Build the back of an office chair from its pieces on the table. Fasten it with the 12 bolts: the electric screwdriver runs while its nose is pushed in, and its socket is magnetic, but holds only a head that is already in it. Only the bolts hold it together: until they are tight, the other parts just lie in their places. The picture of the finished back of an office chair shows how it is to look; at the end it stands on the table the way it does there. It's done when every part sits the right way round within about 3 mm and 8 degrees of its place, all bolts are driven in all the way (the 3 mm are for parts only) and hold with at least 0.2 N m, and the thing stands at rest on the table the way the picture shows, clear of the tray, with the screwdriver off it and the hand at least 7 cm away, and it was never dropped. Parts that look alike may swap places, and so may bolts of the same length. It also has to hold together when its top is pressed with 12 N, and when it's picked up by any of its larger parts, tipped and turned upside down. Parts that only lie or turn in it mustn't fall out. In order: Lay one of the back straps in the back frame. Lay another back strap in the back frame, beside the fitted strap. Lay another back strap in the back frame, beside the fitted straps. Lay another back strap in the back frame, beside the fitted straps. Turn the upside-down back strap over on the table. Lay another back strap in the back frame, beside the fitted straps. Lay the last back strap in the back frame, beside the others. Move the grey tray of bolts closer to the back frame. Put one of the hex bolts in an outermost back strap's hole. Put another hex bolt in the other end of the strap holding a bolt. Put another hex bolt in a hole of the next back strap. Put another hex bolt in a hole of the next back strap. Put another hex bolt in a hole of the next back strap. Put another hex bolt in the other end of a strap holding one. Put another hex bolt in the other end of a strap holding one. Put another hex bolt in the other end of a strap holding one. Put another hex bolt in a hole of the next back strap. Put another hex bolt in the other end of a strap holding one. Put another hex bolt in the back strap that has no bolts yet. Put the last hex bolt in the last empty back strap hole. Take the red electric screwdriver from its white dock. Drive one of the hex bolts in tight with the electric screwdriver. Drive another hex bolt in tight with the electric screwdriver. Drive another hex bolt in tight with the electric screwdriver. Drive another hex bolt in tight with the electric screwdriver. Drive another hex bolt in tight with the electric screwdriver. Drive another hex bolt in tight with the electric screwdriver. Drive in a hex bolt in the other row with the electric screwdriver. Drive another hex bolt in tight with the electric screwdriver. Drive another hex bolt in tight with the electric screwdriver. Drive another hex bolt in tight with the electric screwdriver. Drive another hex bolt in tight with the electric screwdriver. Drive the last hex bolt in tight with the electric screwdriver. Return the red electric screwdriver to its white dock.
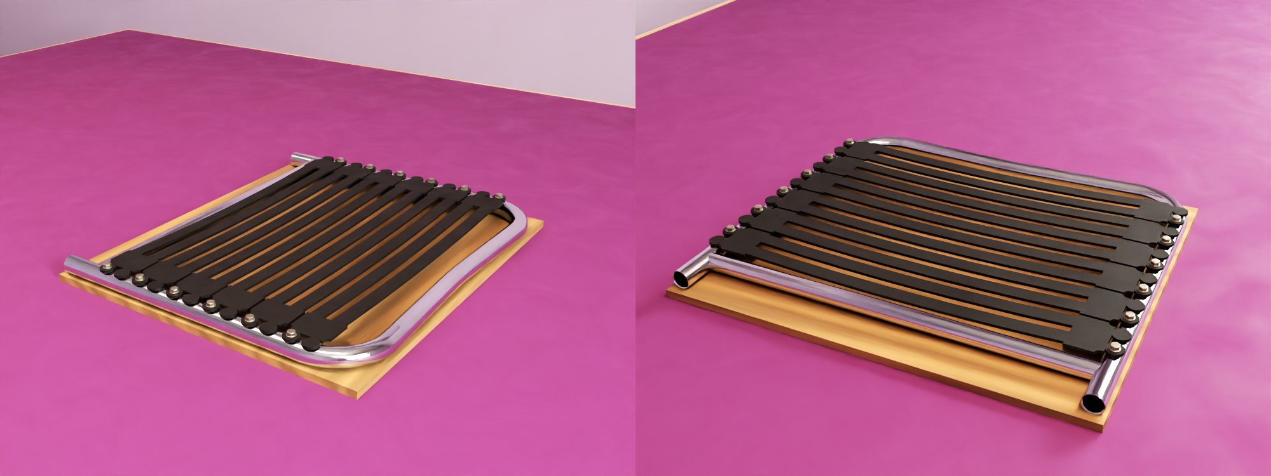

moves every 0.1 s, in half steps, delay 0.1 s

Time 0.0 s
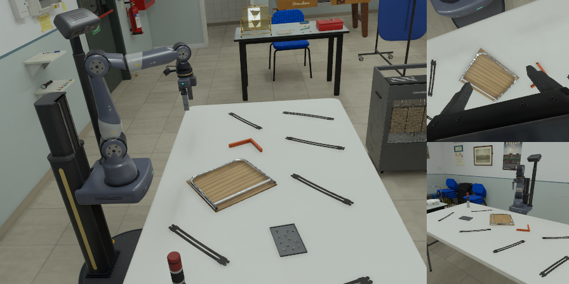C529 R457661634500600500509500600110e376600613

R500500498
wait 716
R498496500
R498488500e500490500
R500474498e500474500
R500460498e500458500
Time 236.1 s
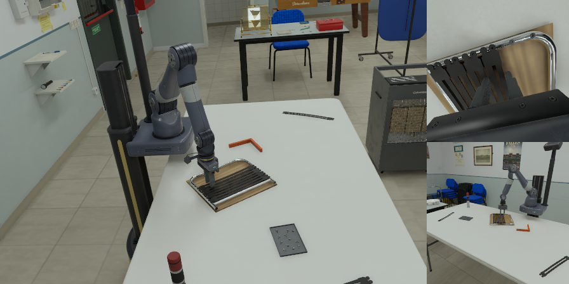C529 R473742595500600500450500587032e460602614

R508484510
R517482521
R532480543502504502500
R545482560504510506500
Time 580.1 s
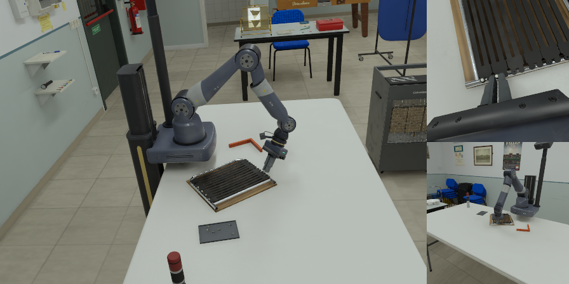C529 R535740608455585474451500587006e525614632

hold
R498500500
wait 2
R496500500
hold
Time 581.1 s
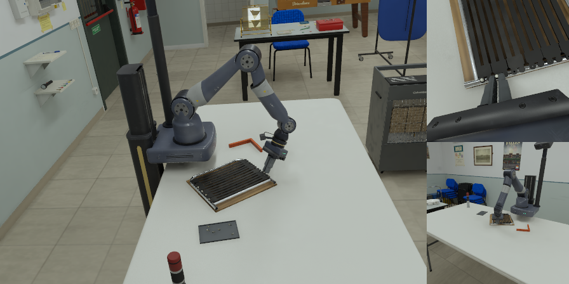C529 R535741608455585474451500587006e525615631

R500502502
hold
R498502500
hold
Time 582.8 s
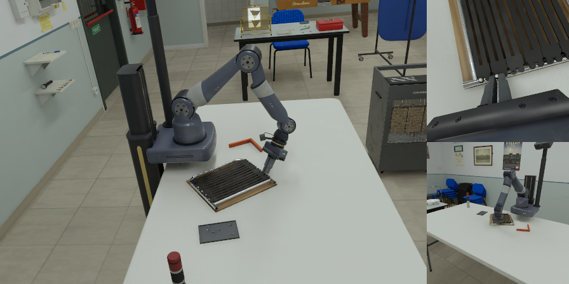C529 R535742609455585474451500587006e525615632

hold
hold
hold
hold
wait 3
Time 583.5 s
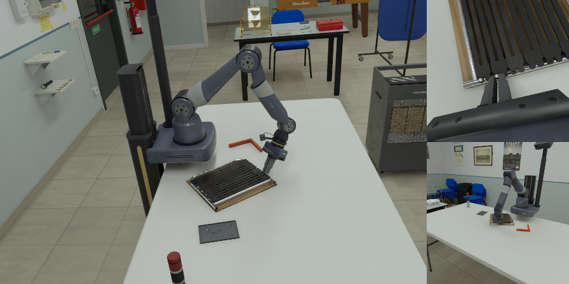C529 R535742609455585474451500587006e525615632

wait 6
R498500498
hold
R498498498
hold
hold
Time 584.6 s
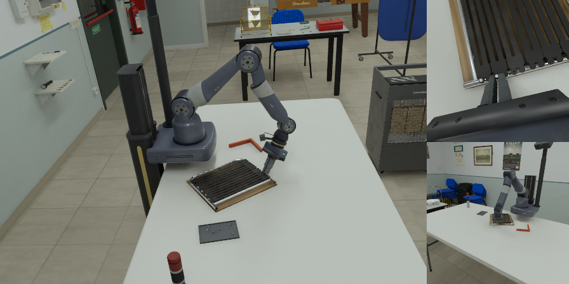C529 R535742608455585474451500587006e525615631

R498498500500500500514
R498498500500500500504
hold
R498498498
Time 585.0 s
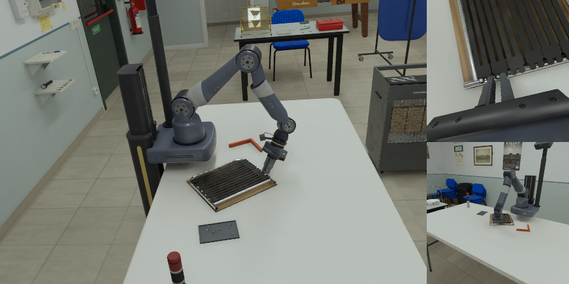C529 R535741608455585474451500587010e525615631

R498494498
R498490500
R498488504
R496488504
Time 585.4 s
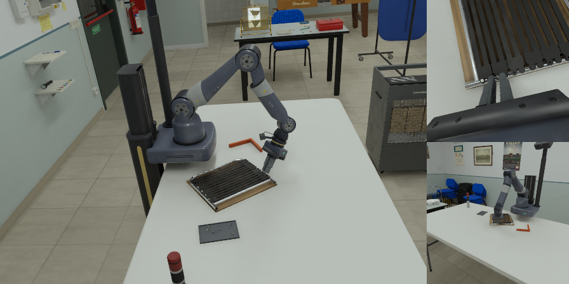C529 R535740608455585474451500587010e525615631

R496490502
hold
hold
hold
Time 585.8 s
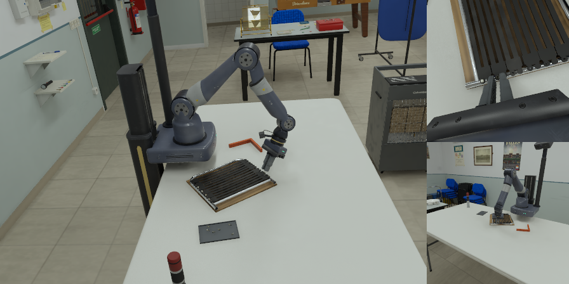C529 R535738609455585474451500587010e524613632

R498498500
hold
hold
hold
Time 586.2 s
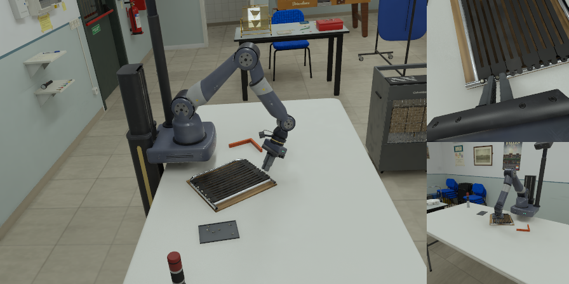C529 R534738609455585474451500587010e524613632

hold
hold
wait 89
R496494496502500500500
R487486487506504500500
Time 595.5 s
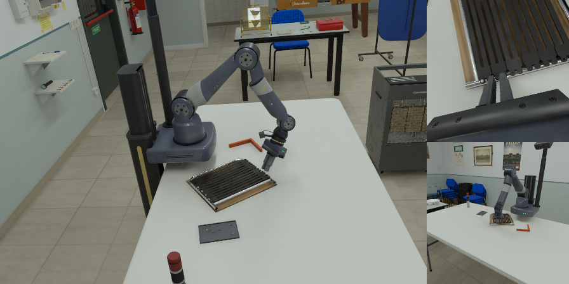C529 R534738609455585474451500587010e524613632

R473480469516510501500
R454482450526516503500
R445488438534520501500
R441494432538522496500
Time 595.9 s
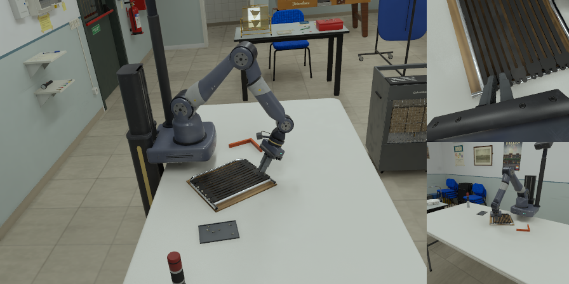C529 R529735602452587487457489590010e519610623

R443498430538524490500
R445498428535524486500
R445500428531522481500
R447504428529522477500
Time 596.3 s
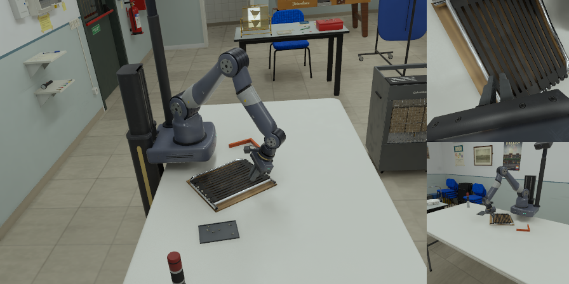C529 R516734587459589521472466590010e507610602

R449504428525522473500
R451502424521520467500
R449502422516518463500
R447500424512516461500
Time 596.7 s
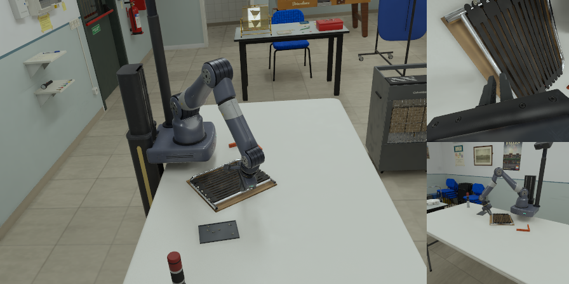C529 R505735571483588544477453585010e490613585

R447498422506514460500
R451498420500512458500
R457500420494510456500
R454502418490508454500
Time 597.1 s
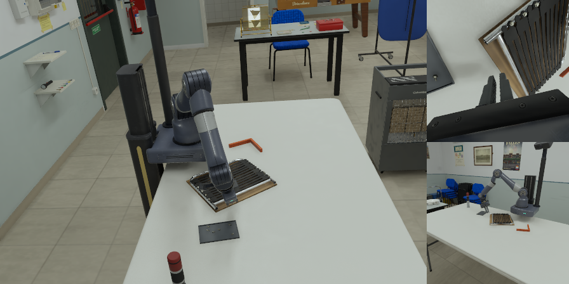C529 R494735553516586549472456585010e471617573

R452506416486506455500
R450512416480504455500
R453516422476502459500
R461520432476500463500
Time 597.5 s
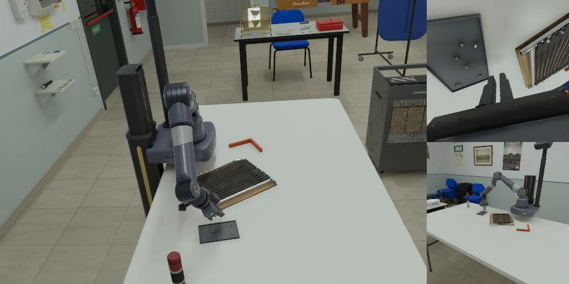C529 R484737535547579540464476590010e454626566

R474518449481498471500
R483514469485500481500
R491508486492500490500
R498504496496500496500
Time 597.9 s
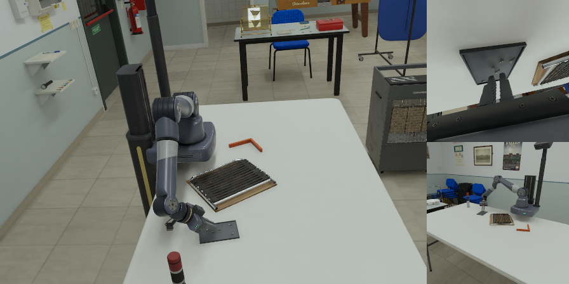C529 R477741523564571529461498592010e444635562

hold
hold
hold
hold
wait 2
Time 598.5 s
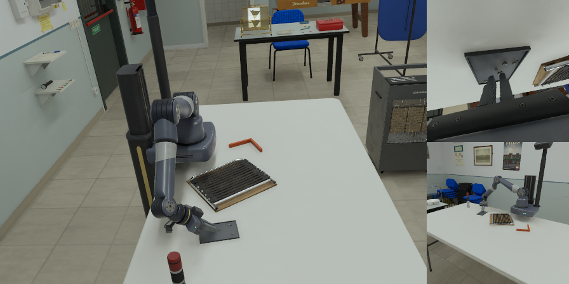C529 R476741522565571528461500592010e443636562

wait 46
R500500502500498500500
R502504504500496500500
R504508504500494500500
R504508502
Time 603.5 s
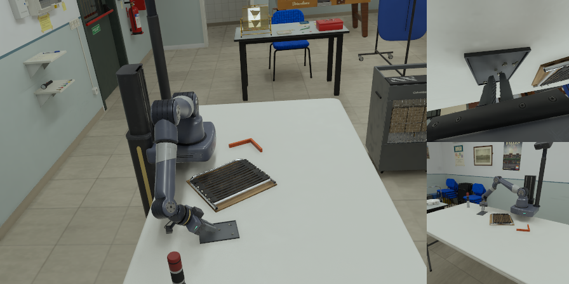C529 R477742522564571529459500591010e444637561

R502508502
R500508504
R498506502
R500504502
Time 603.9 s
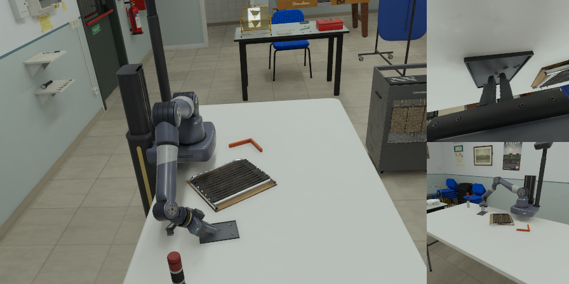C529 R477744523564571530458500591010e444639561

R500504502
hold
R500502502
hold
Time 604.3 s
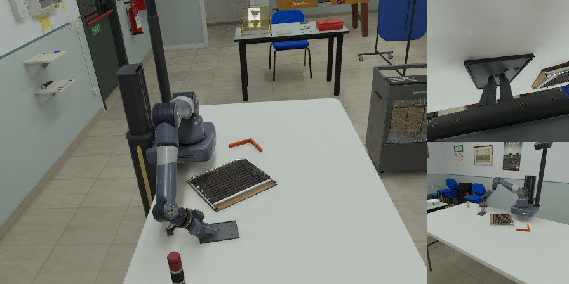C529 R477745523564571530458500591010e444640561

R502500504
hold
R500500502500500500490
R500500502
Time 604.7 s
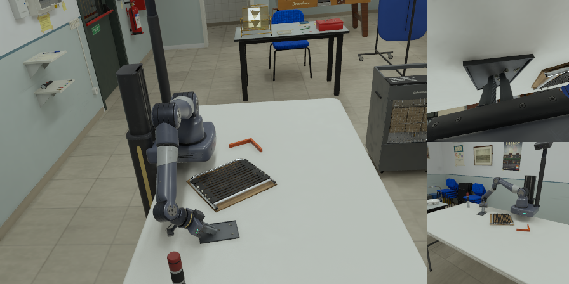C529 R477745523564571530458500591010e444640561

hold
hold
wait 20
R500498502
R500494502
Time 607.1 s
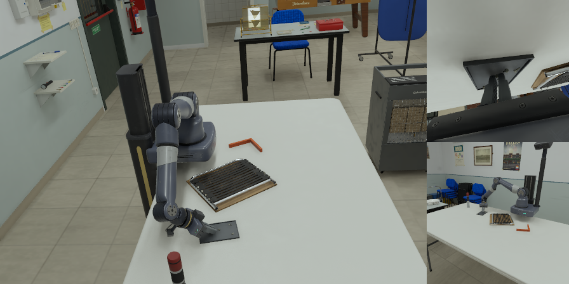C529 R477745523564571530458500591006e444640561

R500488502
R500482502
R506480510498500504500
R515478521496500508500
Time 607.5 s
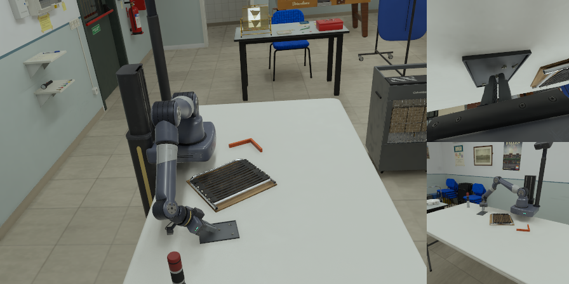C529 R477743523564571530458500591006e444638561

R526480541493498514500
R535480559489498522500
R541482572487498529500
R543486580487498529500
